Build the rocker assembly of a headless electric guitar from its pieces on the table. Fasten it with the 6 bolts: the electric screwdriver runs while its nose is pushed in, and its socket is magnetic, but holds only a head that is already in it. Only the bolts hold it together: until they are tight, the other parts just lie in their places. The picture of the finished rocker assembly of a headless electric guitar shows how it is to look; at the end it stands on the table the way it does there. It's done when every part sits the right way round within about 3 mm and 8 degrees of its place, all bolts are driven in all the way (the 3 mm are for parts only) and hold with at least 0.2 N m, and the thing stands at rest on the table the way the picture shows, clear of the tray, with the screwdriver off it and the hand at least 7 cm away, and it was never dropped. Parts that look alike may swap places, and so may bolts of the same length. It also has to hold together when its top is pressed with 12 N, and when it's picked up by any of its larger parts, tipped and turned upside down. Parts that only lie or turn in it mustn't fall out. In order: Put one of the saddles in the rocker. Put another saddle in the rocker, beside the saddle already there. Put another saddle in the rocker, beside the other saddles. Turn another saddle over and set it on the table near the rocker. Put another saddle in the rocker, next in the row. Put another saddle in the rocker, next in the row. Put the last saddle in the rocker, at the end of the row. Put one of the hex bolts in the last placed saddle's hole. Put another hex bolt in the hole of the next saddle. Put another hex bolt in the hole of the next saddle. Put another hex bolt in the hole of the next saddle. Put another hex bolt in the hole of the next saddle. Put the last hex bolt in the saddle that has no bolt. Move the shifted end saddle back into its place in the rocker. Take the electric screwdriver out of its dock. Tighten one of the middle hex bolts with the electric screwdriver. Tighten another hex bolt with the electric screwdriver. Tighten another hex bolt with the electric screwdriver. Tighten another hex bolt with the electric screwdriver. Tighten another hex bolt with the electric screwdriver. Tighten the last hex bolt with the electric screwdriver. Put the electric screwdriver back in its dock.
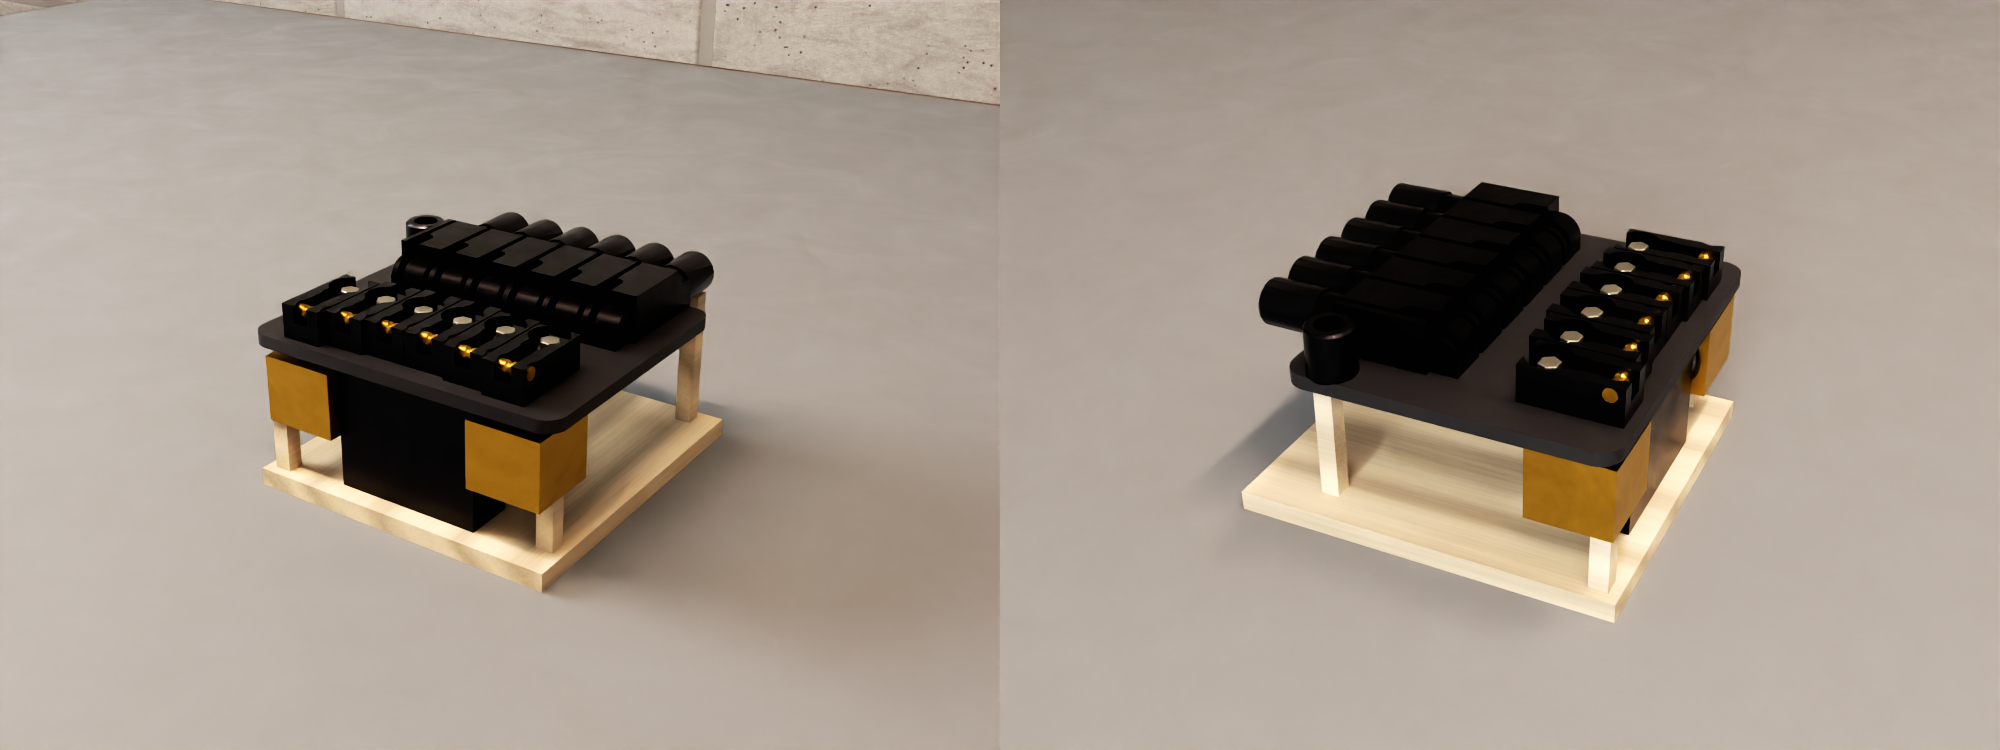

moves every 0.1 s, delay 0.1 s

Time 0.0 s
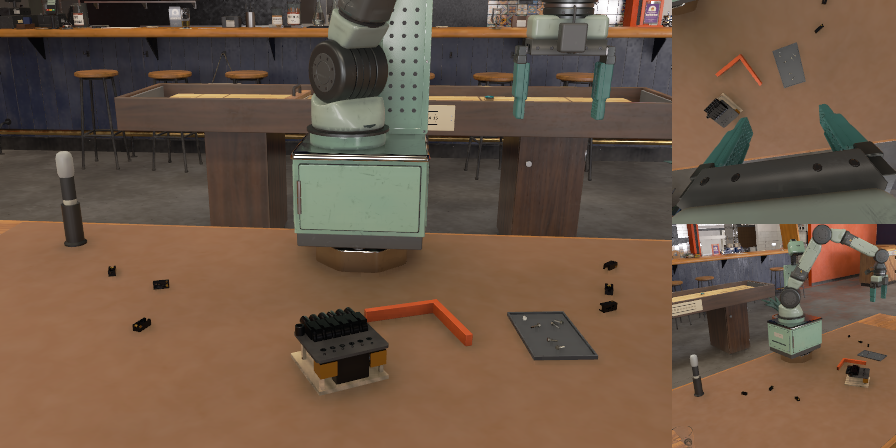C518 R576536475500600500600500490094e531448537

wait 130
R500501500500500500460
R502503503500500500460
R506507506500500500460
R511513510500498500470
R514519514500497500500
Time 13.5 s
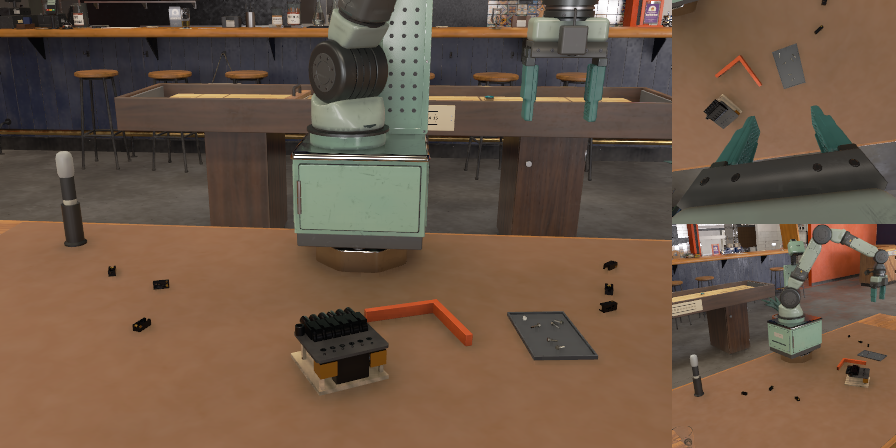C518 R577538476500600500600500490058e532449537

R518525519500493500500
R523530523500489500500
R527535527500483500500
R527536527500478500500
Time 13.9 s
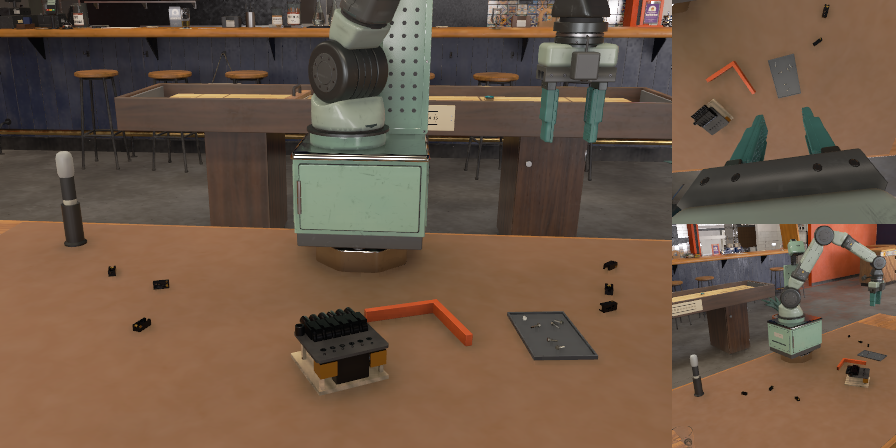C518 R584547483500600500600500500050e536450537

R528537529500475500500
R529538529500473500500
R527536528500474499500
R529538529500473499500
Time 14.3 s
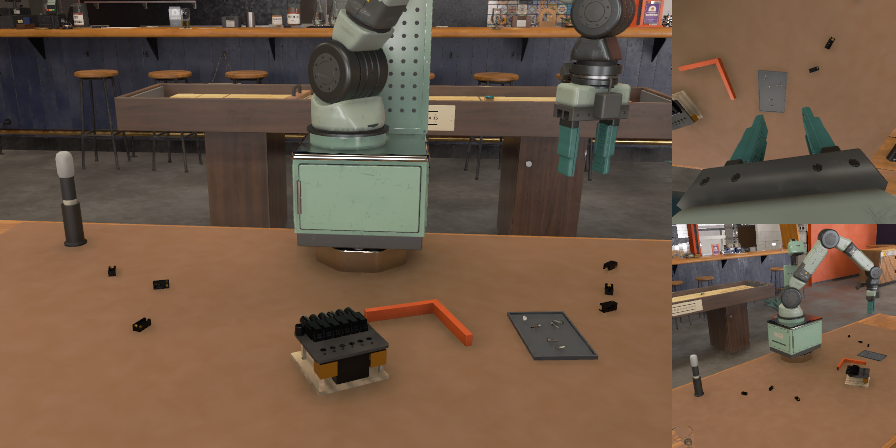C518 R595562495499600500595501532050e543455534

R528536528500474500500
R529538530500473500500
R528537528500473500500
R527538527500474500500
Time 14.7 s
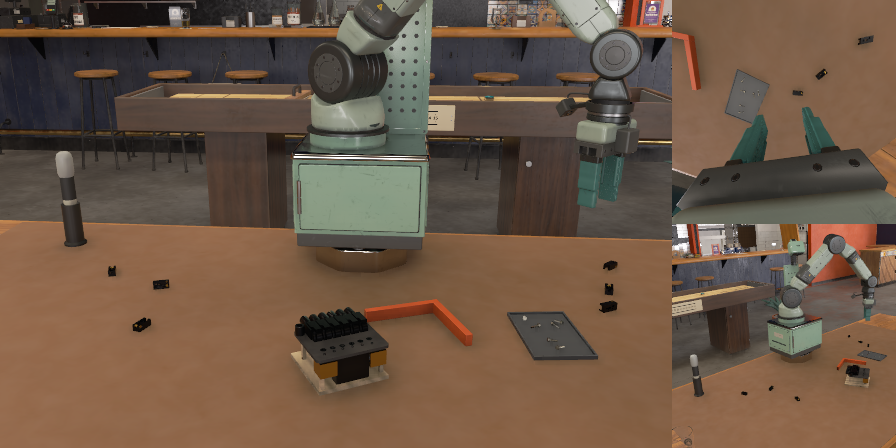C518 R607578507500600500575500566050e554462532

R527538526500475499500
R525538525500478499500
R523537522500483500500
R519535519500488500500
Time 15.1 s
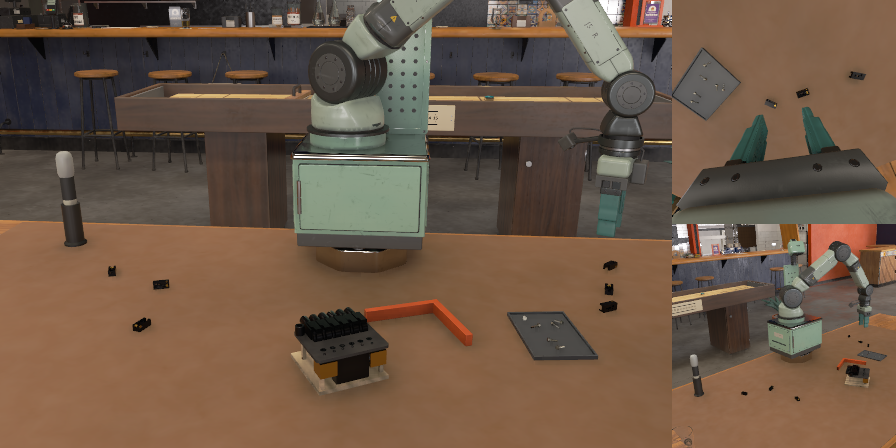C518 R618594518500600500548500588050e566473531

R514531513500493500500
R509525509500497499500
R505518505500499499500
R502513502
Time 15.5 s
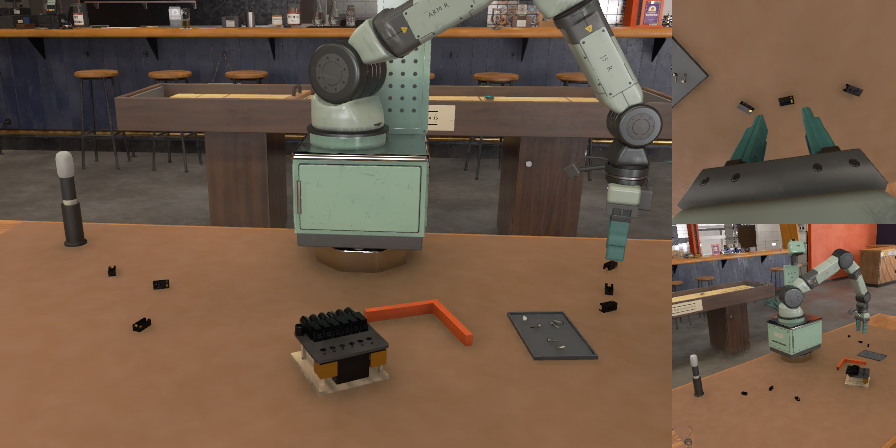C518 R624607524500600500537500593050e575485532

R501507501
hold
hold
hold
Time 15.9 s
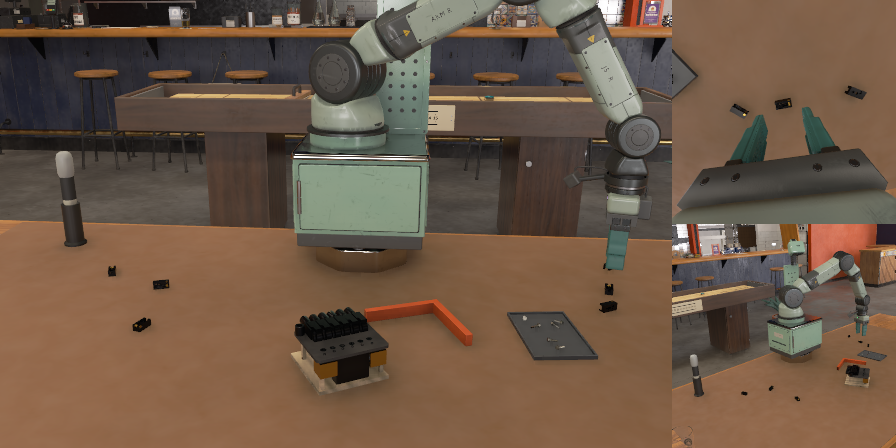C518 R625610524500600500537500593050e576486532

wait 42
R500501500500500500490
R500504500
R499508500
R499513500500499500500
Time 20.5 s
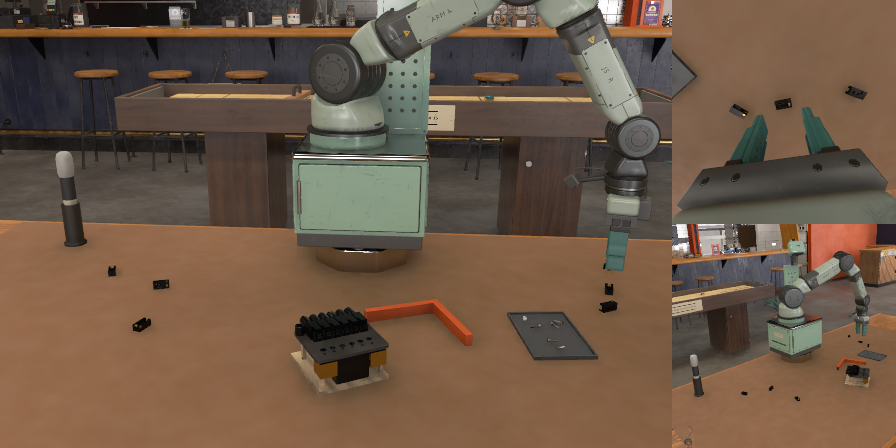C518 R624611524500600500537500593050e576486532

R498518500
R499521500
R499521500
R499517500
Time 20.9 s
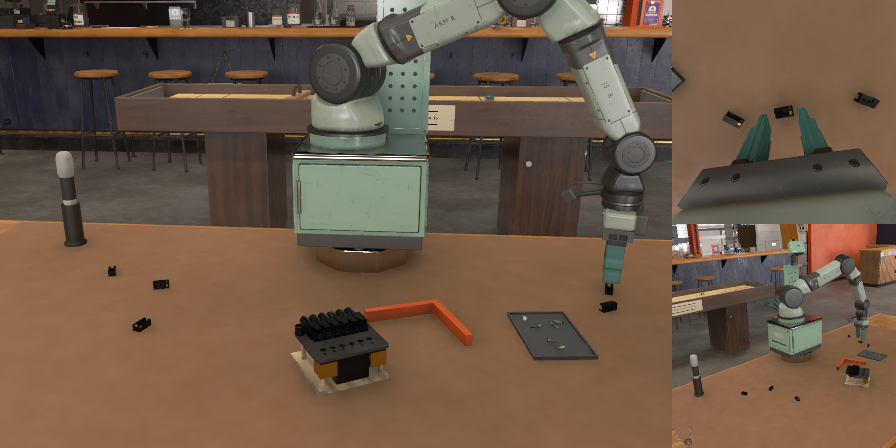C518 R624618524500600500536500593040e578491531

R499513500
R500509500
R500506500
hold
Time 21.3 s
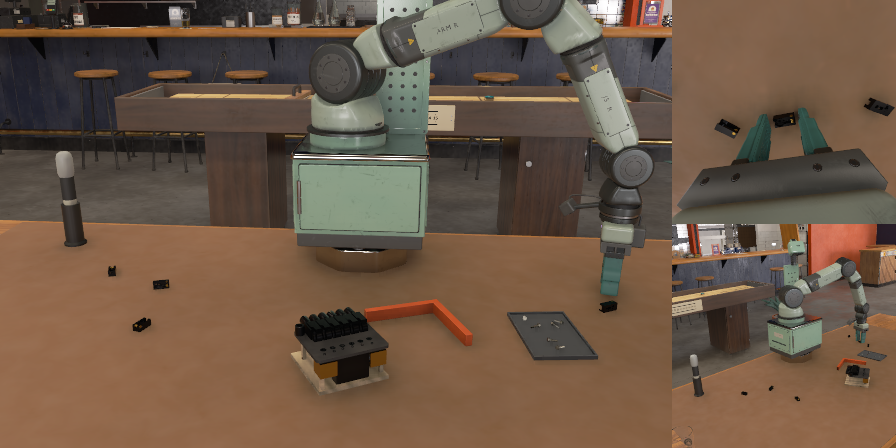C518 R624623524500600500536500593040e580495531

hold
R501499500500500500478
hold
R500500500
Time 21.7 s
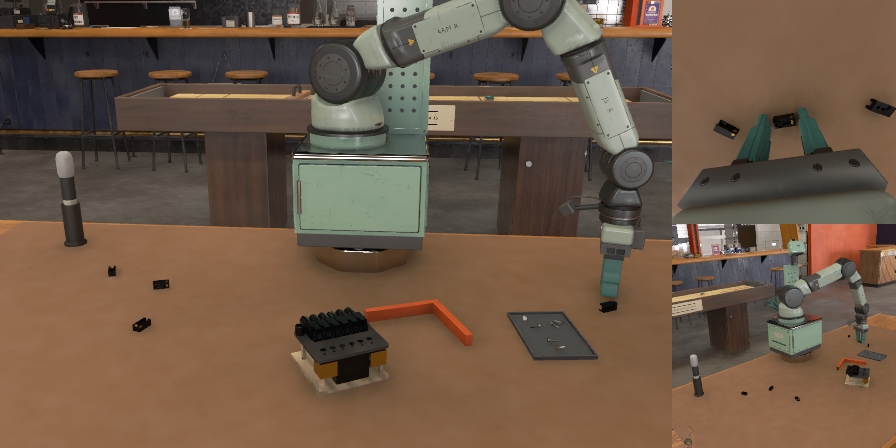C518 R624623524500600500536500593031e580496531

hold
hold
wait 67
R500496500
R500491500
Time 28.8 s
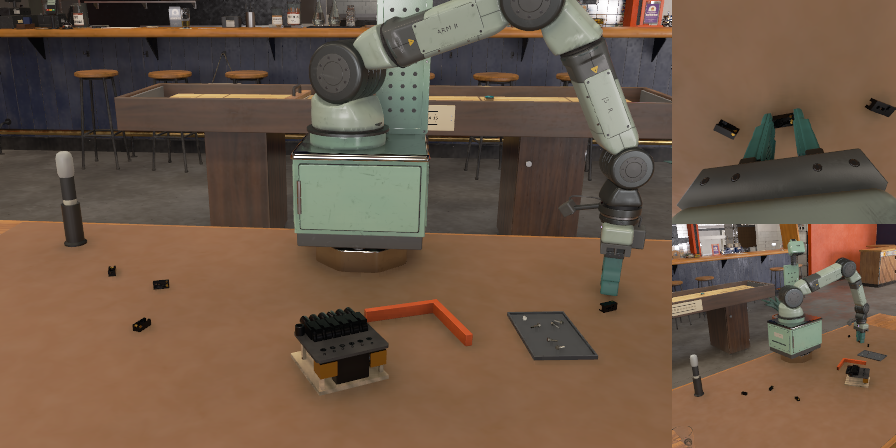C518 R624623524500600500536500593028e580495531

R498483498
R494478496500501500500
R485476490500503500500
R473478484500506500500
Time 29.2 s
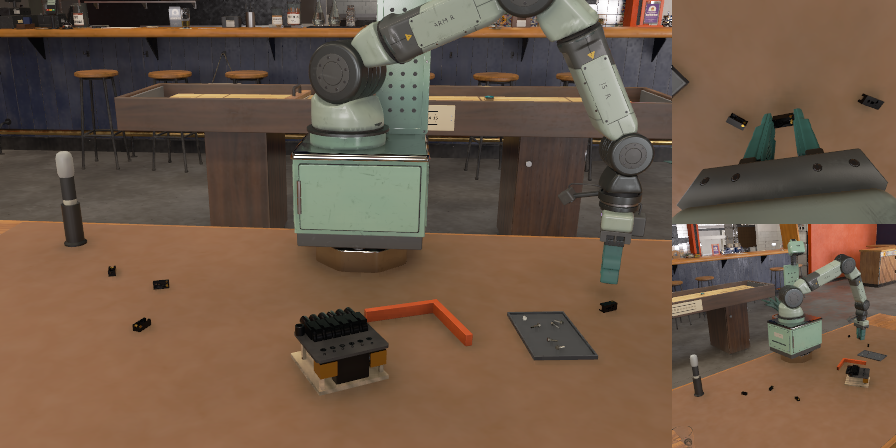C518 R622616523501600500537500593028e578491531

R462481477500512500500
R456484473500517501500
R454489472500523501500
R453491471500528500500
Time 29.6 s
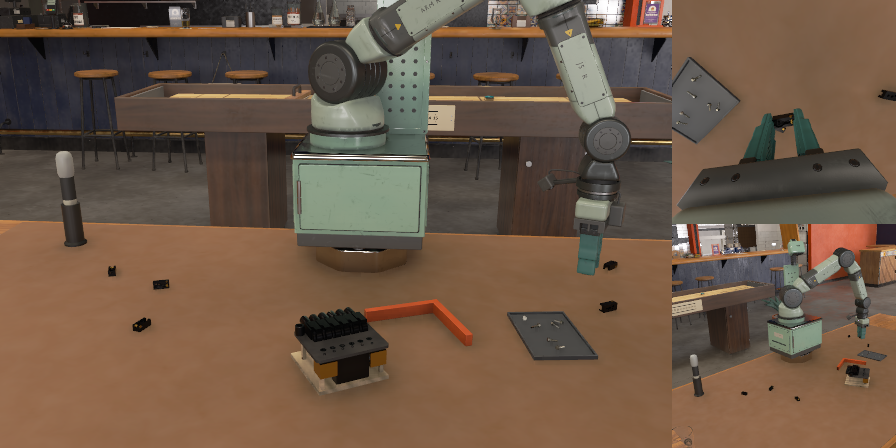C518 R607609514500600500553500585028e569480527

R453492472500532500500
R454493472500533500500
R453493472500534501500
R453494473501535501500
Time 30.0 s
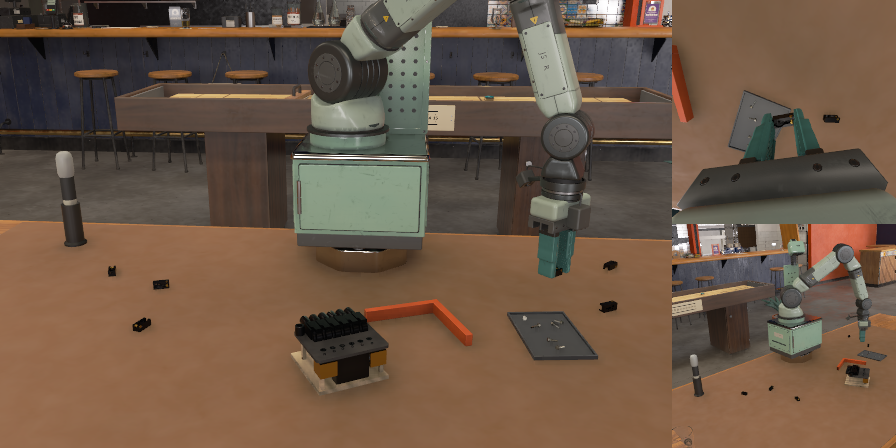C518 R585605501500600500588500548028e557473521

R454493473500534500500
R453494472500534500500
R455494474500533500500
R454494474500534500500
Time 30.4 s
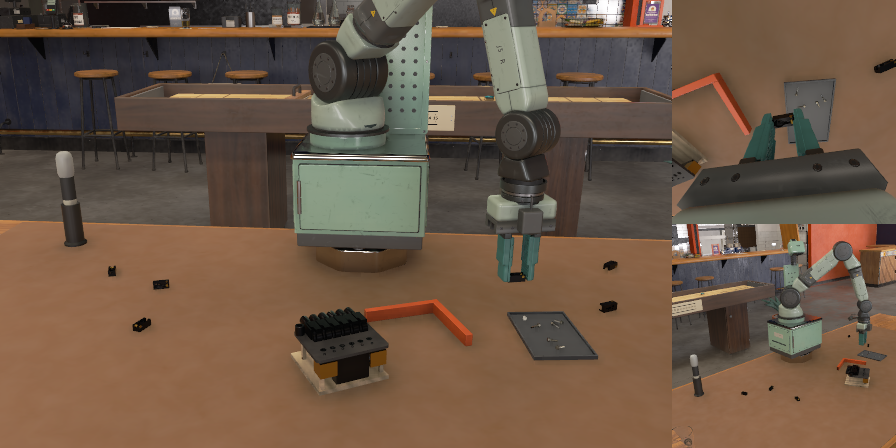C518 R567603490500600500600500501028e546469516

R455494473500534500500
R455493472500533501500
R455494471500534501500
R454494472500534500500
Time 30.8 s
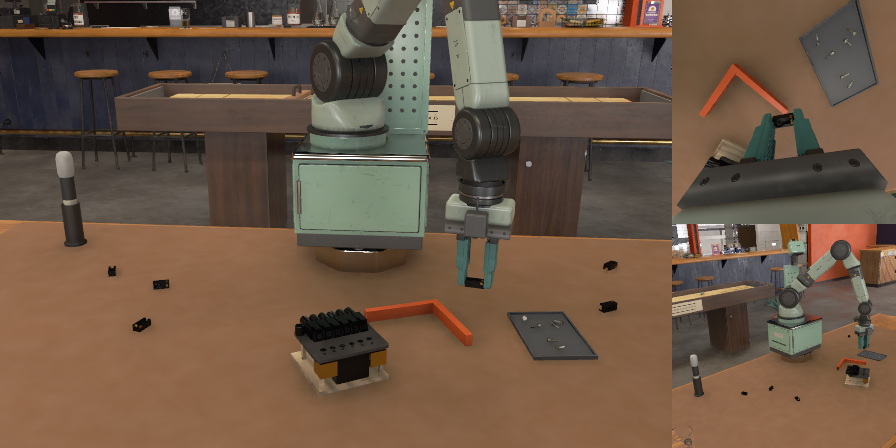C518 R548600478500600500589500455028e536468511

R455495473500533500500
R454494473500532500500
R454496472499529500500
R453497472499525500500
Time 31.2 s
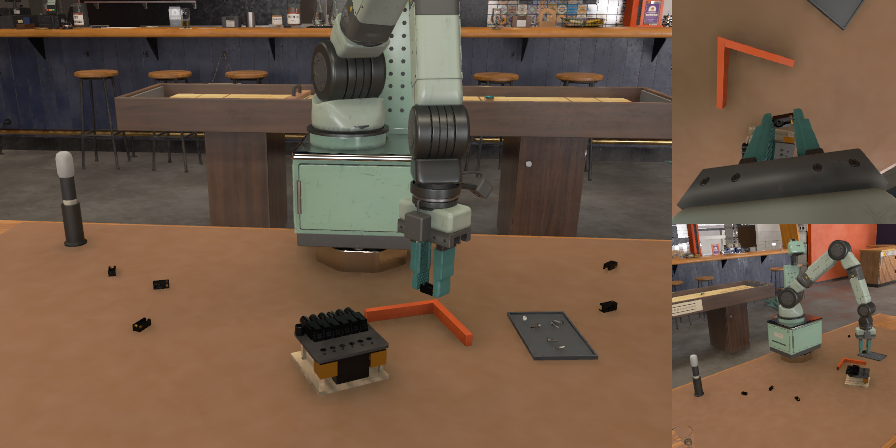C518 R529598467500600500560500420028e527468507

R455501473500519501500
R460504476500513500500
R467509480500508500500
R475513485500505500500
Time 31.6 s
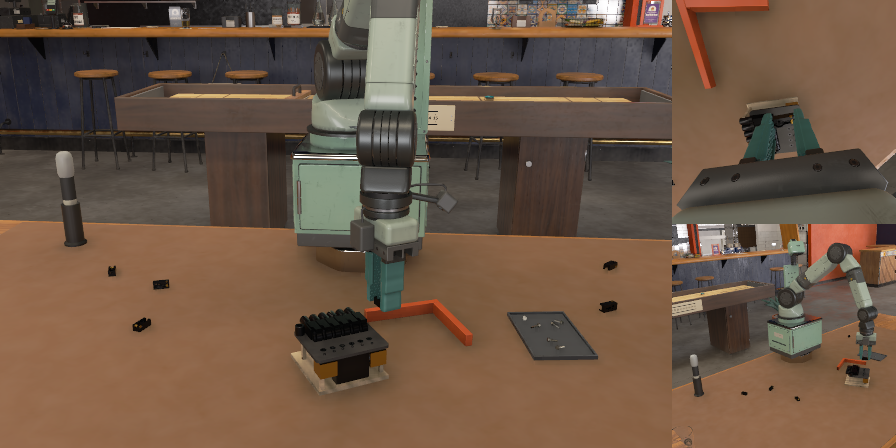C518 R514599458500600500543500410028e521471502

R485515491
R493513496
R499508499
R500504500
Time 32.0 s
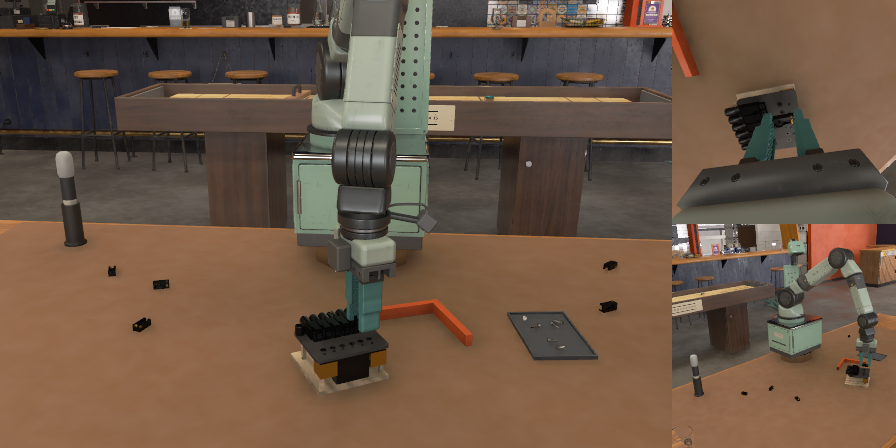C518 R509605455500600500540500408028e516477497

hold
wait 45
R500501499
R500504498
R500507498500501500500
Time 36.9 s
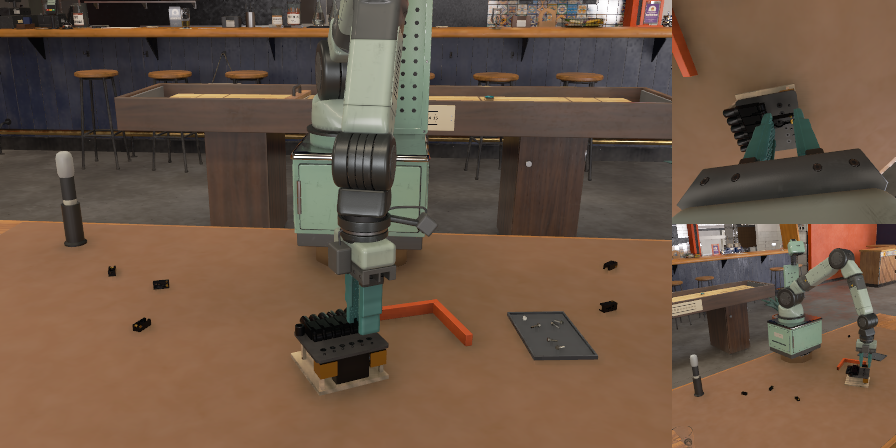C518 R509605454500600500540500408028e516477497

R499508498
R499509498
R500508499
R500506500
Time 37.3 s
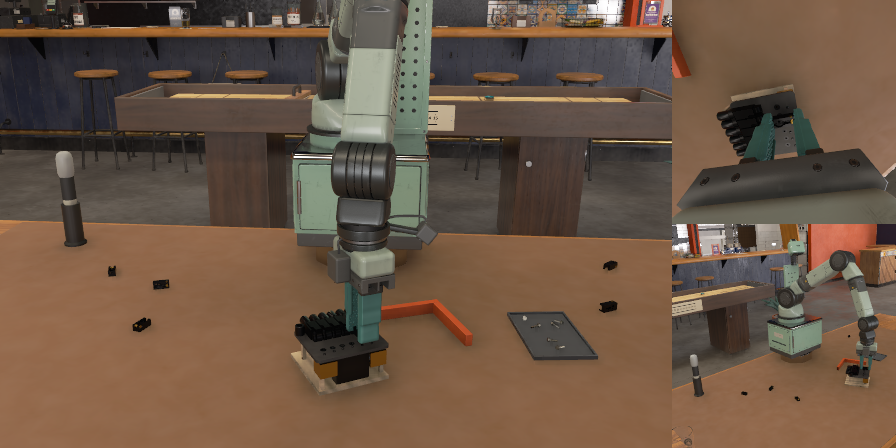C518 R509609454500600500540500408028e516481495

R500503500
R500503500
hold
hold
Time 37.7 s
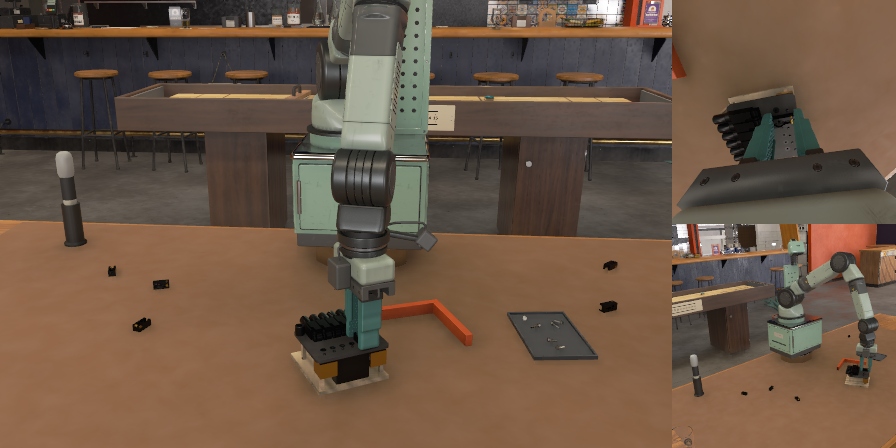C518 R509610453500600500540500408028e516481494

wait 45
R500502500500500500514
R500502500500500500505
hold
hold
hold
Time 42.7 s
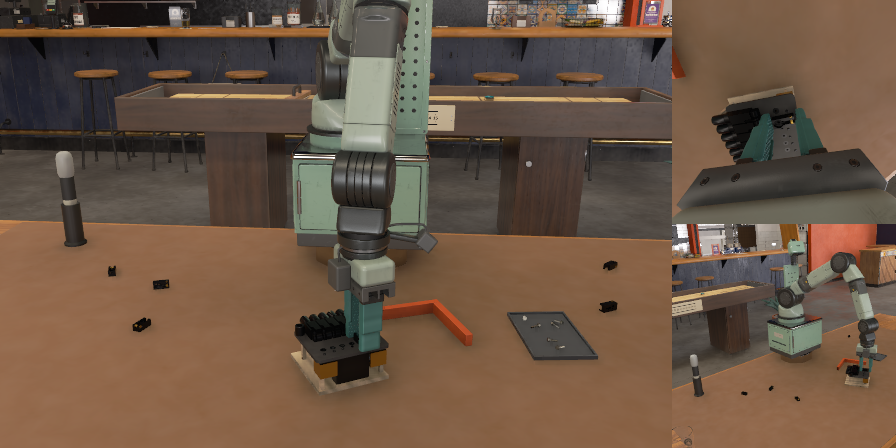C518 R509611453500600500540500408033e516482494

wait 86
R500498500
R500493500
R501487501500500500517
R503482501
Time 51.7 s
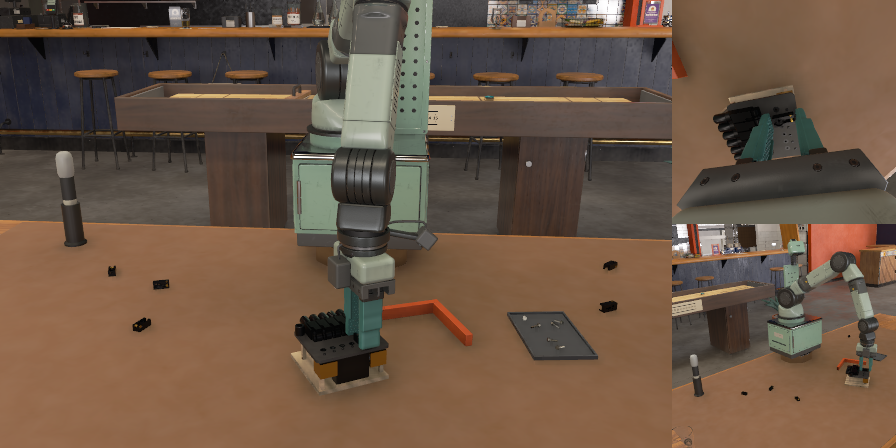C518 R509609454500600500539500408033e516481494

R507479503500499500500
R517480507500497500500
R528484513500495500500
R539489518500491500500
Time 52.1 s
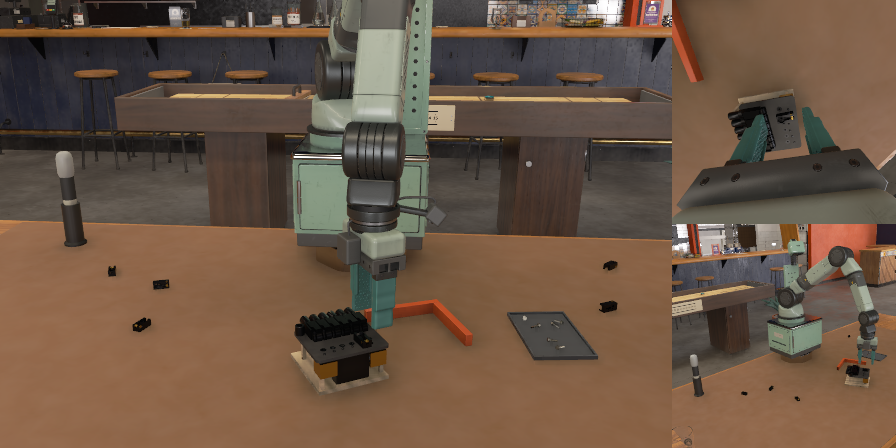C518 R515600456500600500543500410050e520473501

R545493521500487500500
R548496522500482500500
R550498523500478500500
R548500523500476500500
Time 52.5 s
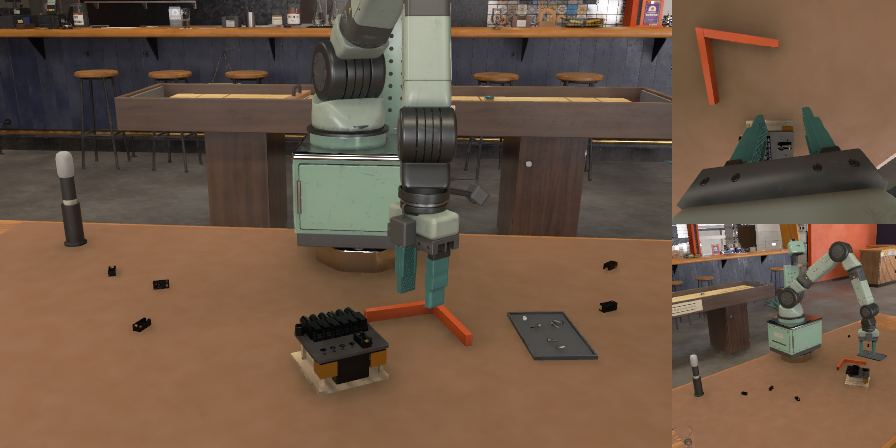C518 R532598464500600500560500420050e528470505

R548501522500474500500
R549501522500473500500
R548502522500474500500
R550502523501474500500
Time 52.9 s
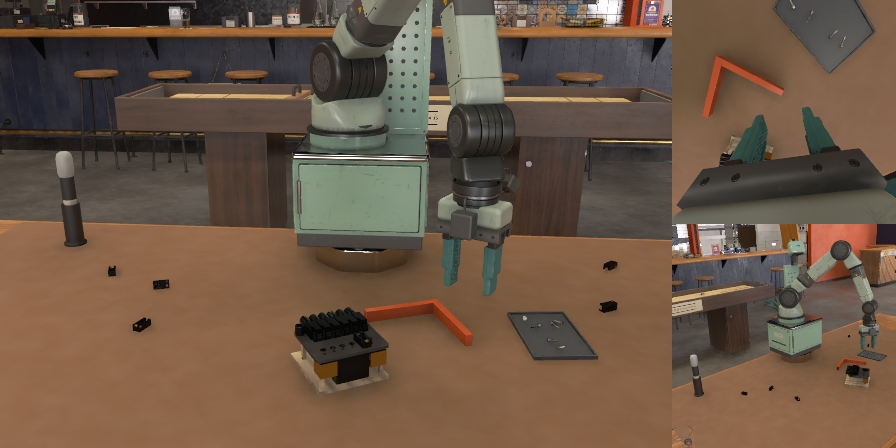C518 R554599475500600499587500450050e540469512

R550502523501474500500
R551502523500474500500
R550502523500474500500
R550502522500474500500
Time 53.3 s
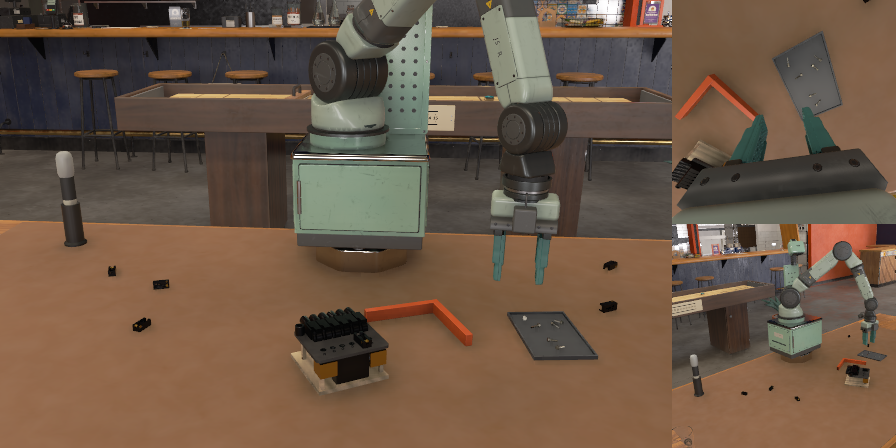C518 R572600483500600500598500481050e548470516

R549501521500474499500
R549501522500474499500
R548502522500476500500
R548505523500479500500
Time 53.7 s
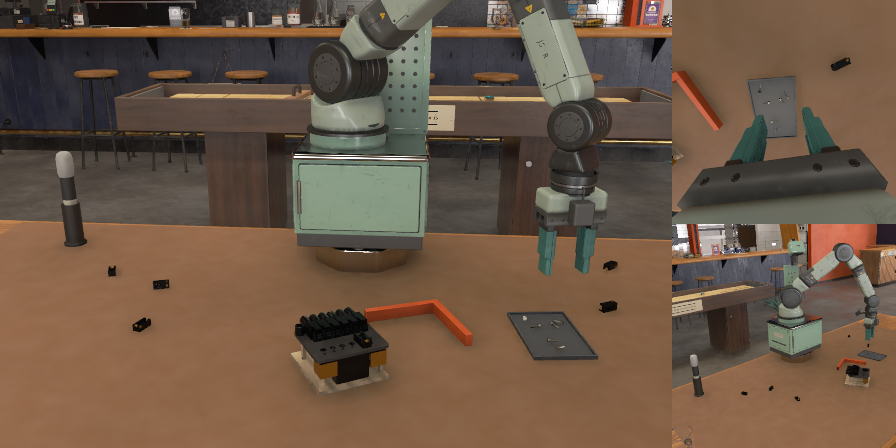C518 R592600492500600500598500518050e557473521

R546506522500483500500
R541509520500487500500
R535511516500492500500
R526514512500495500500
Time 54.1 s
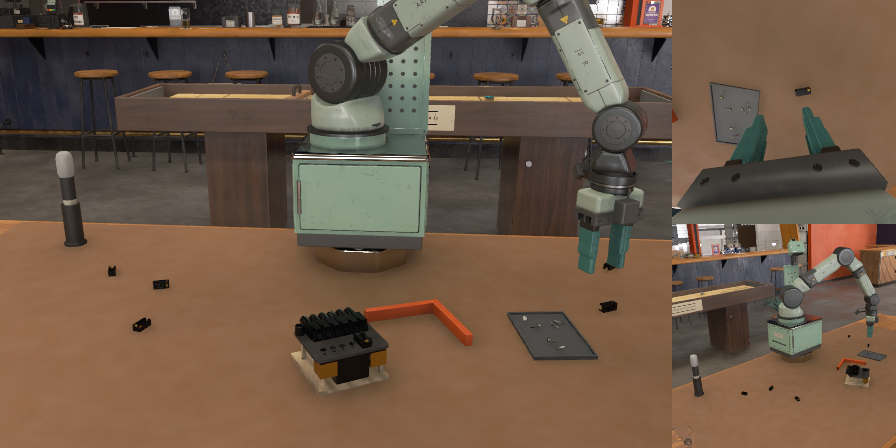C518 R611604501499600500592501540050e569480527

R520515509
R511514505500499499500
R505511501
R501506500
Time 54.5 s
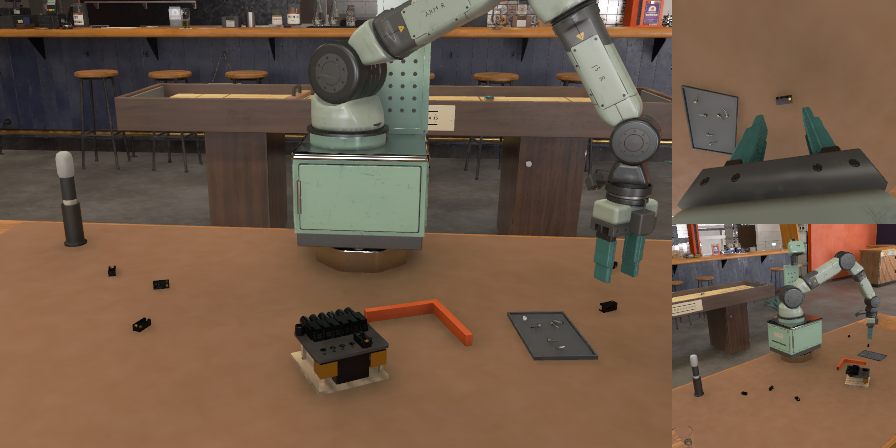C518 R617609504500600500591500542050e573486528

hold
hold
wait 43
R500500500500500500490
R499502501
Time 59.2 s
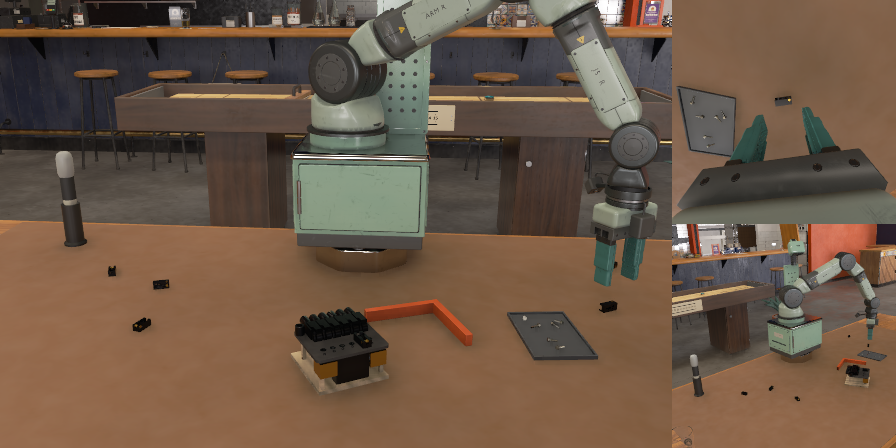C518 R617610504500600500591500542050e573486527

R499505502
R498511505500501500500
R497516508500502500500
R496520509500502500500
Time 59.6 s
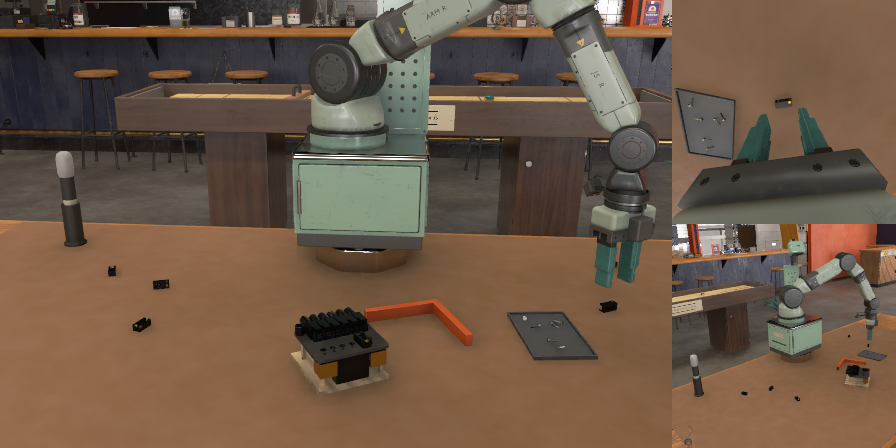C518 R616613505500600500591500541040e574488528

R497520508500502500500
R498519505
R499516502
R500512500
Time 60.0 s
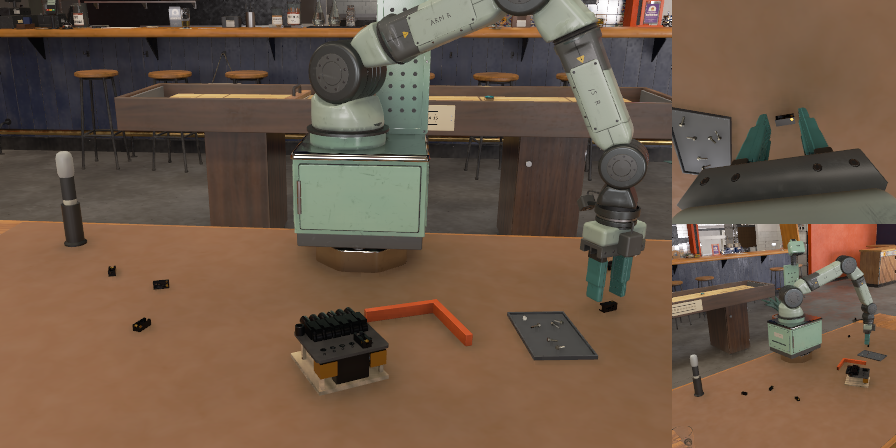C518 R615620508500600500592500539040e577493528

R500508500
hold
hold
R500500500500500500478
